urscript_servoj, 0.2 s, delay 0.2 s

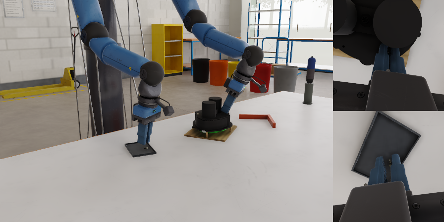R joints -5 14 63 -2 -86 166, 465 -188 37, -18 -5 -98, -33 94 1, 13. L joints -1 30 43 11 -95 -155, 508 171 86, -37 -18 -91, -44 90 0, 6. Torso joints 804. Base. Camera 1276 -755 389, -75 61 -25, 64 77 -1
servoj([-0.0939, 0.2427, 1.0957, -0.0411, -1.5083, 2.9004]) # right
rq_move(221) # right
servoj([-0.0099, 0.5313, 0.7553, 0.1840, -1.6661, -2.6988]) # left
rq_move(239) # left
set_torso([0.804])
set_base([0.000, 0.000, 0.0000])

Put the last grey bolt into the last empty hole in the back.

servoj([-0.0932, 0.2519, 1.0255, -0.0463, -1.4456, 2.8736]) # right
servoj([-0.0099, 0.5328, 0.7493, 0.1841, -1.6620, -2.6992]) # left
rq_move(255) # left
set_base([0.000, 0.000, 0.0003])
